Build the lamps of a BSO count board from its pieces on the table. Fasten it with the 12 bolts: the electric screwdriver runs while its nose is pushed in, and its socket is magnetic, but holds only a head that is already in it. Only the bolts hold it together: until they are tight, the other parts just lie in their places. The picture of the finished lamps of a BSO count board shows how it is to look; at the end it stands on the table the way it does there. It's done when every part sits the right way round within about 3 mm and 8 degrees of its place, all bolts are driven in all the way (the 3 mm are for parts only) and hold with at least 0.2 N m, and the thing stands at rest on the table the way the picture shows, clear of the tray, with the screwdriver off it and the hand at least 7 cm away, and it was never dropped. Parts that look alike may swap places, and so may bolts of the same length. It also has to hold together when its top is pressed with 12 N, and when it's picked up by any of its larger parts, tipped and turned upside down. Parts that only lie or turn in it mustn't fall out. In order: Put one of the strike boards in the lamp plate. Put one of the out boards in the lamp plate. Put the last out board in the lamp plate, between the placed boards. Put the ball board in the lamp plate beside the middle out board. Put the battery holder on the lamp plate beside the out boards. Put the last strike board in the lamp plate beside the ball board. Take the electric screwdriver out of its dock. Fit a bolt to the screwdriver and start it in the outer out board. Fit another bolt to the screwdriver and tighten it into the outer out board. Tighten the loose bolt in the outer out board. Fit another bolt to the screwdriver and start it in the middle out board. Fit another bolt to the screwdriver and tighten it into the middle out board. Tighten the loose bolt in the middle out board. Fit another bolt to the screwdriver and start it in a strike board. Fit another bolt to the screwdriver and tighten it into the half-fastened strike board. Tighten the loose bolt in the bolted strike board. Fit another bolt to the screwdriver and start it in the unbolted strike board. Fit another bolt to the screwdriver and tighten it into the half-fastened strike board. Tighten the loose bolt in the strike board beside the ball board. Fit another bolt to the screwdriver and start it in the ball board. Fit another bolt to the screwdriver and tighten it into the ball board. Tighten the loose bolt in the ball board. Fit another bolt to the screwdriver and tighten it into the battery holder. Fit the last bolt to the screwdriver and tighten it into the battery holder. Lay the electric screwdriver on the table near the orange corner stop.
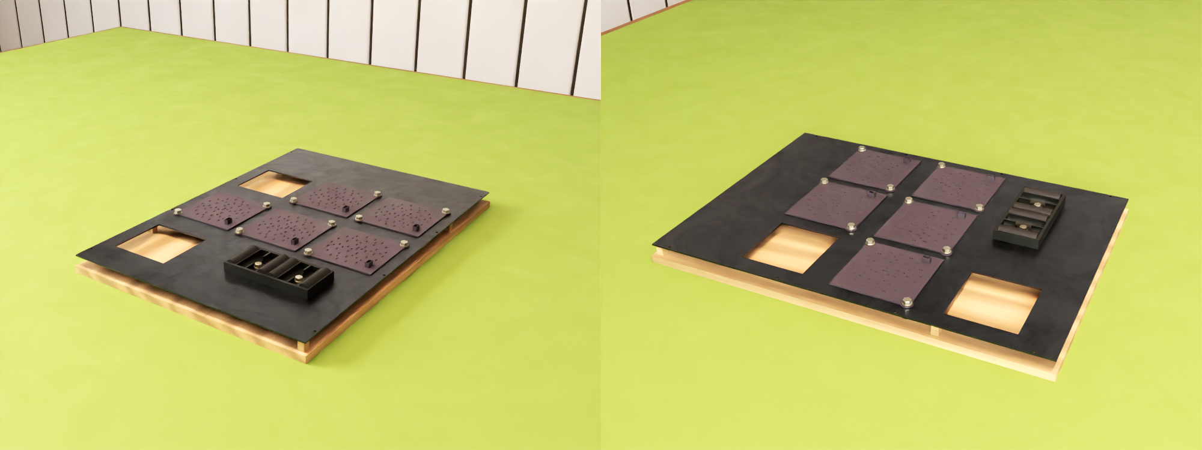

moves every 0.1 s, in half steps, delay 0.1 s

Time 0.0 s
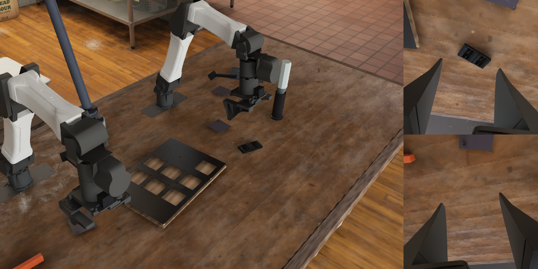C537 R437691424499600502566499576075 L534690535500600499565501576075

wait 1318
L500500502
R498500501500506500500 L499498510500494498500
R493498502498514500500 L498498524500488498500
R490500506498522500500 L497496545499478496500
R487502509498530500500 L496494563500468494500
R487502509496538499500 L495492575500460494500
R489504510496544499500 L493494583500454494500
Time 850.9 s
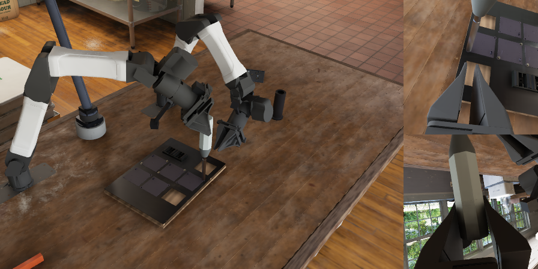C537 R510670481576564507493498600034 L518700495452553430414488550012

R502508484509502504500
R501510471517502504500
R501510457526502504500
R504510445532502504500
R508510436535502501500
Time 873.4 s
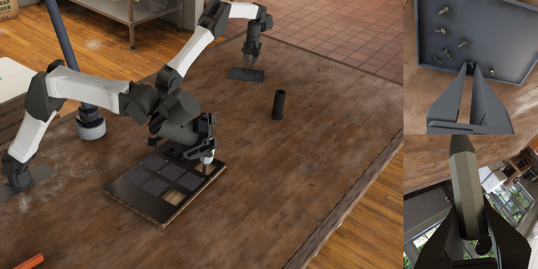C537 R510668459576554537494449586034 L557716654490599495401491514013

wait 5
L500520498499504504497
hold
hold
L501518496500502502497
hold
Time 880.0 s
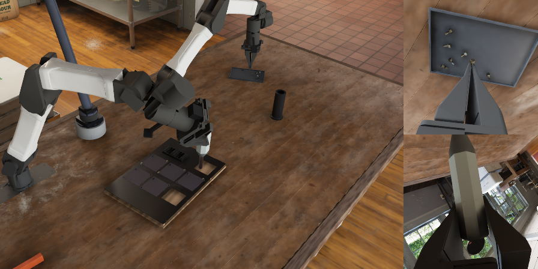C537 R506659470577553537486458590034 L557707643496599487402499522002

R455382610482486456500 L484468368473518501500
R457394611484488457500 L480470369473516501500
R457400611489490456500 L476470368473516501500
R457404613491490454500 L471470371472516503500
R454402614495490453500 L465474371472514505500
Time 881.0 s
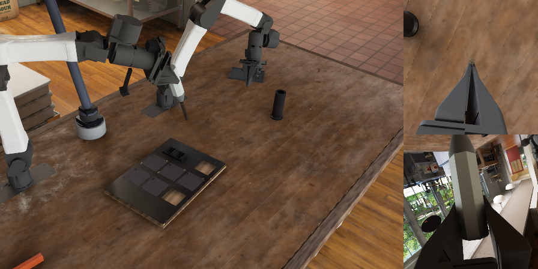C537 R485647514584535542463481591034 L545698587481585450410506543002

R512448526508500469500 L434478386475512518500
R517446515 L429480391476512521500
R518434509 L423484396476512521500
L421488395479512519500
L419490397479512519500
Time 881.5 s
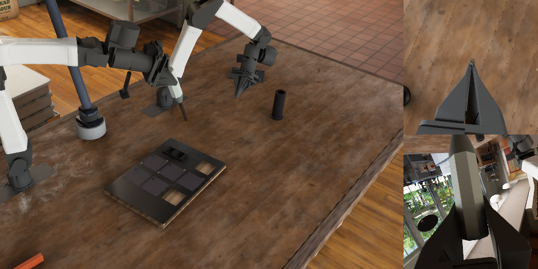C537 R485652517584535542462482591034 L533696566467573440414502550002

R515422506 L417492396480512520500
L414496400480510520500
L409498403482510522500
L406500408484510523500
L404502414485512525500
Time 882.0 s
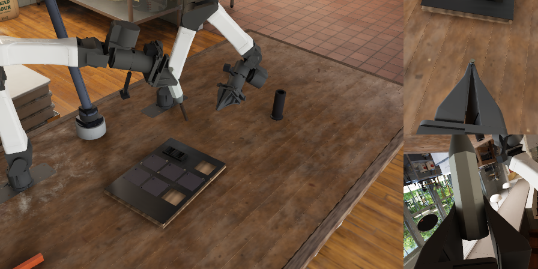C537 R485652517584535542462482591034 L513696543450556434419496558002

L407506419487512526500
L416508425489510526500
L432506441492508523500
L453504459496504517500
L473504477497502512500
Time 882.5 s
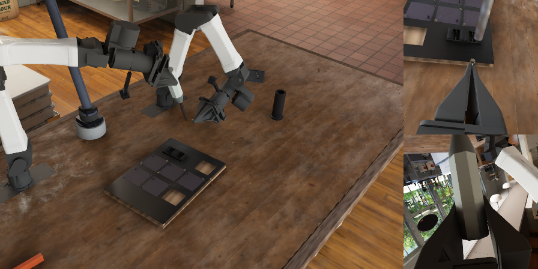C537 R485652517584535542462482591034 L498697530437543435425488565002

L486504488
hold
hold
hold
hold
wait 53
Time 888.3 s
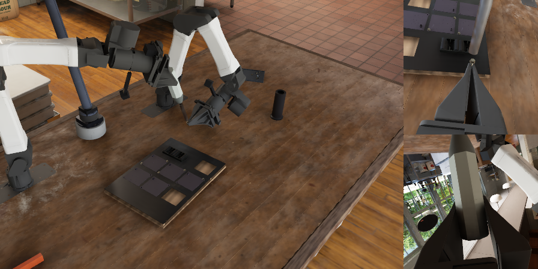C537 R485652517584535542462482591034 L496697528436541435426487565002

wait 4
R515420506509500471500 L499500498
R515418506 L499494496
R515416506 L497488495499498506500
L498484493496498507500
L498482491496496507500
L498484491496496507500
L498484491
L498486493498500501500
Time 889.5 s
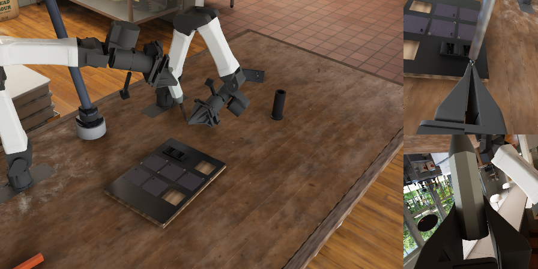C537 R485652517584535542462482591034 L496695527436537433425485564002

R515418506 L498488493499502498500
R513422505507500473500 L500488494500502494500
R513426507506498475500 L500488494505502489500
R513432507506498477500 L500486494507502487500
R510438509507498479500 L500482494510502486500
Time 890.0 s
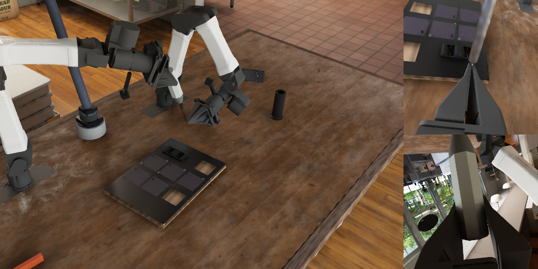C537 R485652517584536542462482591034 L495695527436541435425487565002

R511442507 L500480494507502489500
R511446507507498481500 L500478494504500491500
R510446509 L500480494501500494500
R510442509507498479500 L501482494
R513440507 L501484494498498500500
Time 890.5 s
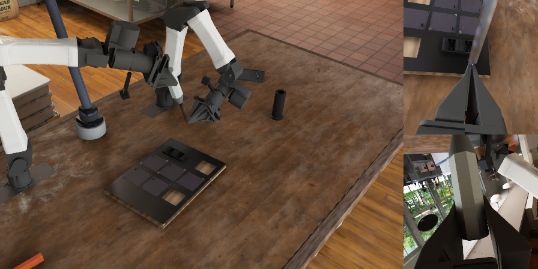C537 R485652517584536542462482591034 L495695527439551440426488566002

R513438507508498477500 L501486494498498500500
R513436507
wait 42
L500488494496500499514
R513436507 L499490496498498501510
R513434507
R513430507506498475500 L499492498
R513428507 L499494498
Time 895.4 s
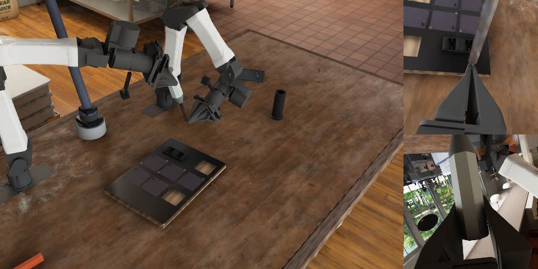C537 R485652517584535542462482591034 L495695527439552440425487565006

R515426506509500473500 L502496500500500502500
R515422506 L505496503
R514414503507500471500 L511496507502500500500
R509402498 L519494507
R512404485504504474500 L523496489
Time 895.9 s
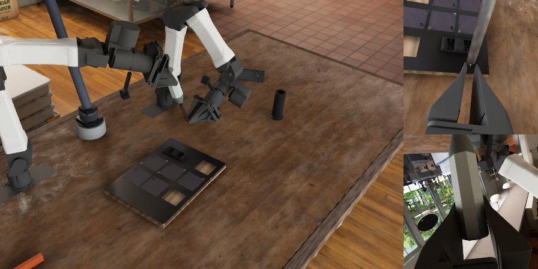C537 R485652516584535542462482591034 L496694528439552440425487565012

R519408468502508478500 L523498465503500497500
R527414437497516481500 L522504431503500495500
R533422409491522485500 L516508399501498494500
R537438388485526492500 L513514377
R540456376484528498500 L511518369
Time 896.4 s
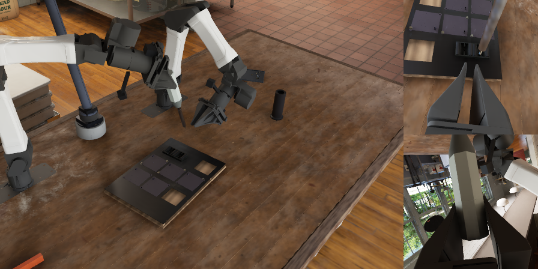C537 R486650505584543532471486595034 L500695517441555441425488565012

R542472377484528500500 L510522372497498503500
R540482382484526500500 L507526382495500505500
R537490402486522498500 L504524402494500507500
R531496425488518497500 L500522426495500505500
R532492456494512492500 L500514452
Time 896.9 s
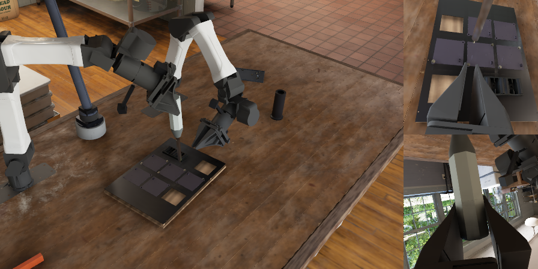C537 R489659481579560510491495599034 L502700493440553440425488564012

R535484484496508484500 L501506473
R533474500
R531468502
R528468503501502480500
hold
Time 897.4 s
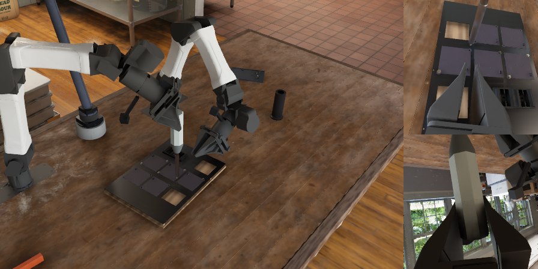C537 R490665478577563505495498600034 L502701490440553440424488564012

hold
hold
hold
hold
hold
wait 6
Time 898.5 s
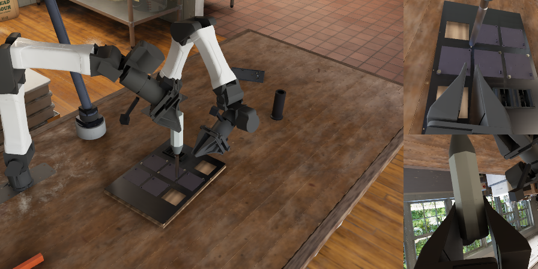C537 R490665478577564505496497600034 L502701490440553440424488564012

hold
hold
hold
hold
hold
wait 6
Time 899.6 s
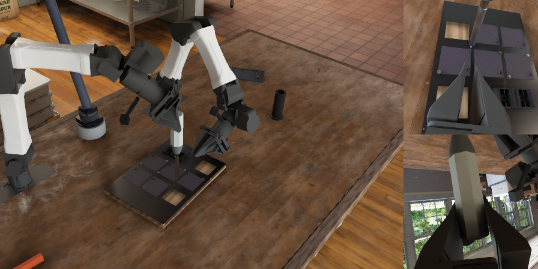C537 R490665478577564505496497600034 L502701490440553440424488564012

hold
hold
hold
hold
hold
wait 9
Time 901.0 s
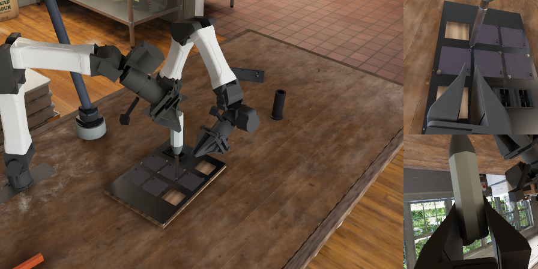C537 R490665478577564505496497600034 L502701490440553440424488564012

hold
hold
hold
hold
hold
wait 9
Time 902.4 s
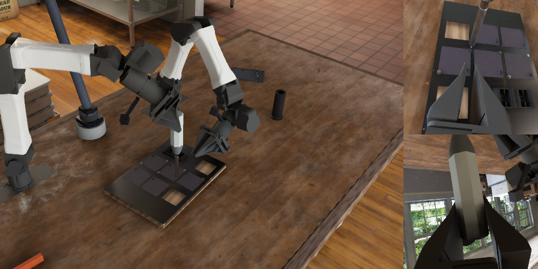C537 R490665478577564505496497600034 L502701490440553440424488564012

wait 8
R527454501
R527450501500500477500
R527450501498500477500
R525454500
R525458498498498477500
R525462498
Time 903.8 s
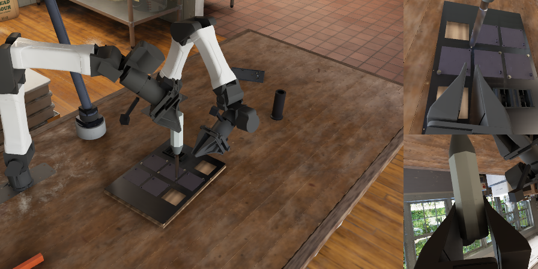C537 R490666478577564505496497600034 L502701490440553440424488564012

R525460500498498477500
R527454501
R529450499
R527452499
hold
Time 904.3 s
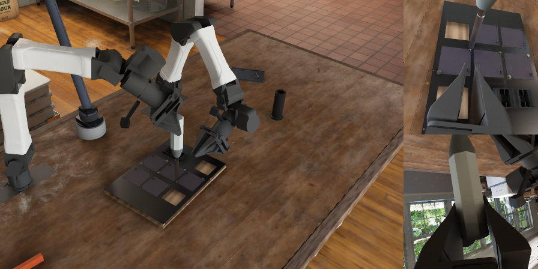C537 R490668478577564505495498600034 L502701490440553440424488564012

hold
hold
hold
hold
hold
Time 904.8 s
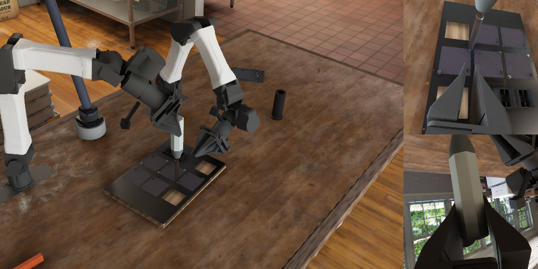C537 R490669478577564505495498600034 L502701490440553440424488564012

hold
hold
hold
hold
hold
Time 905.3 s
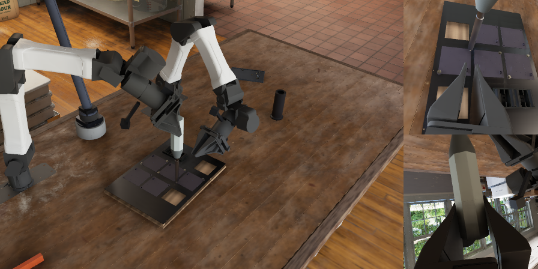C537 R490669478577564505495498600034 L502701490440553440424488564012

hold
hold
hold
hold
hold
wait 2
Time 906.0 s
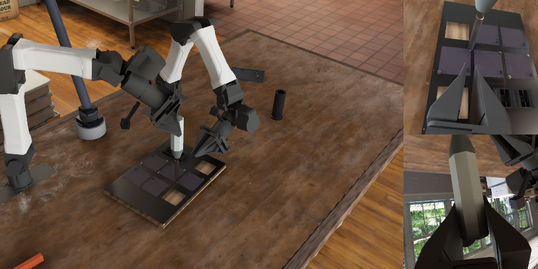C537 R490669478577564505495498600034 L502701490440553440424488564012

hold
hold
hold
hold
hold
hold
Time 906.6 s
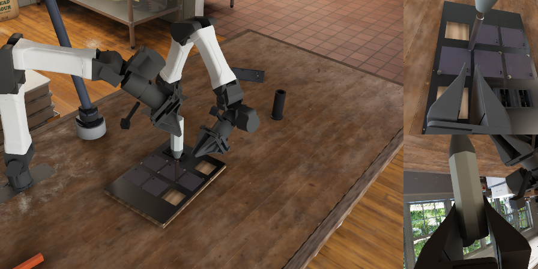C537 R490669478577564505495498600034 L502701490440553440424488564012

hold
hold
hold
hold
hold
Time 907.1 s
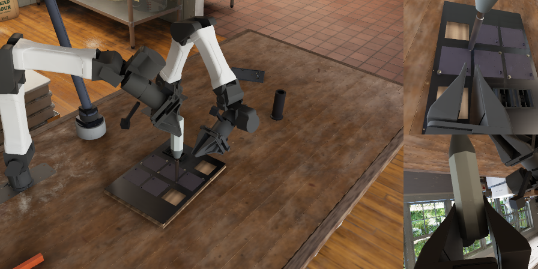C537 R490669478577564505495498600034 L502701490440553440424488564012

hold
hold
hold
hold
hold
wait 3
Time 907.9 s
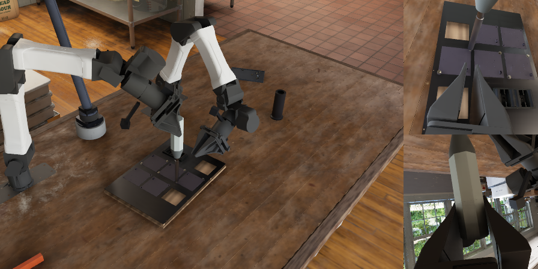C537 R490669478577564505495498600034 L502701490440553440424488564012

hold
hold
hold
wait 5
R525444498
hold
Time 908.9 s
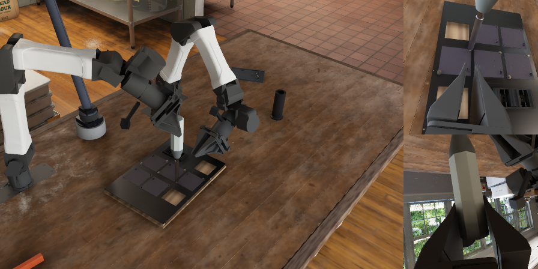C537 R490669478577564505495498600034 L502701490440553440424488564012

R525446498498500477500
R525448498498502477500
R524452496
R524456494497502479500
R522460495499502481500
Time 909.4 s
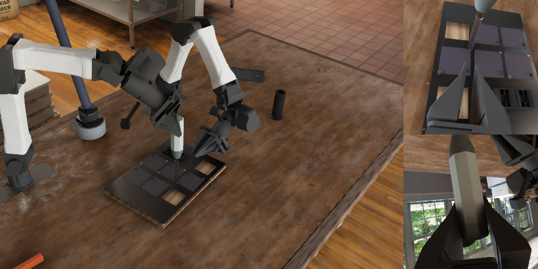C537 R491670477577564504496498600034 L502701490440553440424488564012

R521462499
R521464499498500483500
R519466497
hold
hold
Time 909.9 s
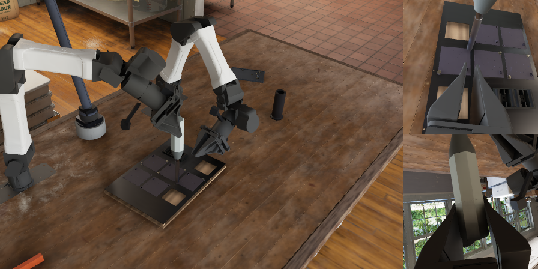C537 R491670478577564504496498600034 L502701490440553440424488564012

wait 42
R517464498
R516462500500500484500
R516462502
R517462504502498484500
R516464504
R515464506
R515464506502498486500
R515466506503498486500
hold
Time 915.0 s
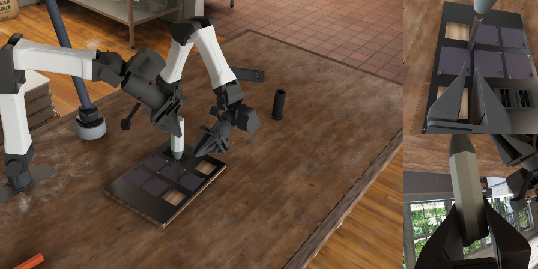C537 R491670478577564505495498600034 L502701490440553440424488564012

hold
hold
hold
hold
hold
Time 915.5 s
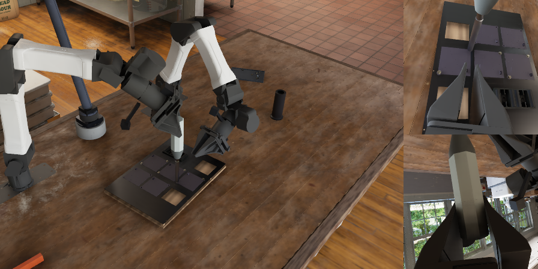C537 R490670478577564505495498600034 L502701490440553440424488564012

hold
hold
hold
hold
hold
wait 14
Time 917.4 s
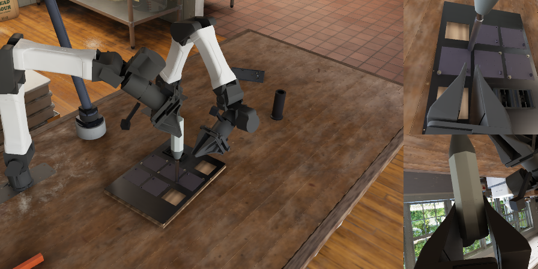C537 R490670478577564505495498600034 L502701490440553440424488564012

hold
hold
hold
hold
hold
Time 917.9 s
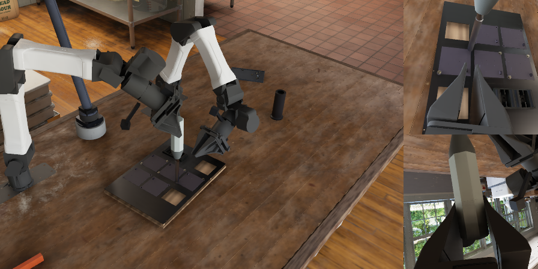C537 R490670478577564505495498600034 L502701490440553440424488564012

hold
hold
hold
hold
hold
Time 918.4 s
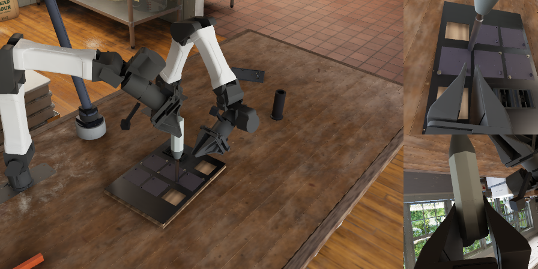C537 R490670478577564505495498600034 L502701490440553440424488564012

hold
hold
hold
hold
hold
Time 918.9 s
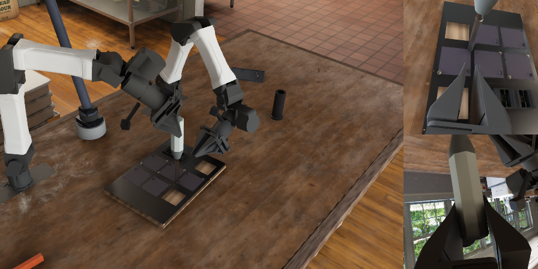C537 R490670478577564505495498600034 L502701490440553440424488564012

hold
hold
hold
hold
hold
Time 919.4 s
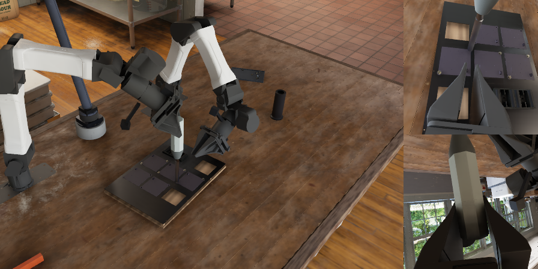C537 R490670478577564505495498600034 L502701490440553440424488564012

R513472505501500488500
R508486502502500492500
R498508500500500502500
R484538500499502512500
R468566496500502525500
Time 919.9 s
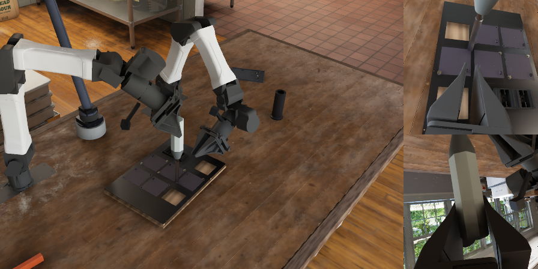C537 R490670478576564505495498600034 L502701489440553440424488564012

R451594492499502537500
R436612492499502545500
R425626493499502553500
R420632492498502557500
R419632494
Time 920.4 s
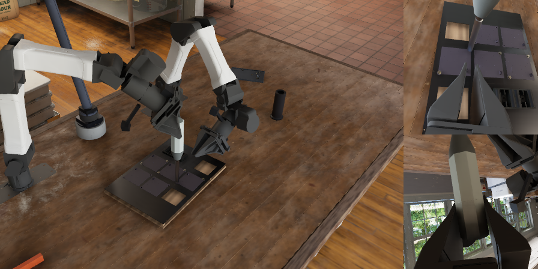C537 R490672477576565504496499600034 L502701489440553440424488564012

R419634494500502558500
hold
R421632494
R421634494
hold
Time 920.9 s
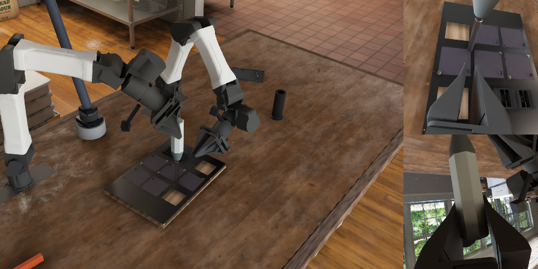C537 R490672477576565504496499600034 L502701489440553440424488565012

hold
hold
hold
hold
hold
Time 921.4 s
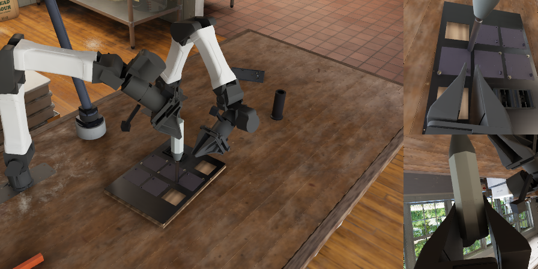C537 R490672477576565504496499600034 L502701489440553440424488565012

hold
hold
R420632496
hold
hold
